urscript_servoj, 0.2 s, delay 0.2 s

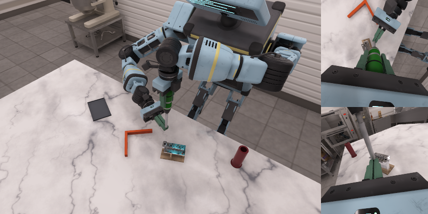R joints 75 47 -68 108 123 -16 115, 514 -47 101, 33 93 -17, 94 -34 -4, 2. L joints 138 3 -92 73 -72 94 -24, 518 -40 265, 0 -1 -100, -100 7 0, 35. Torso joints 367. Base. Camera 989 261 798, -58 -40 -71, -58 81 1
servoj([1.3021, 0.8285, -1.1856, 1.8897, 2.1550, -0.2755, 2.0107]) # right
rq_move(251) # right
servoj([2.4129, 0.0518, -1.6075, 1.2741, -1.2562, 1.6439, -0.4134]) # left
rq_move(174) # left
set_torso([0.367])
set_base([0.000, 0.000, 0.0000])

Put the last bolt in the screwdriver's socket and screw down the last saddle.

servoj([1.2993, 0.8233, -1.1829, 1.8833, 2.1558, -0.2786, 2.0067]) # right
rq_move(219) # right
servoj([2.4125, 0.0551, -1.6039, 1.2791, -1.2541, 1.6397, -0.4096]) # left
rq_move(255) # left
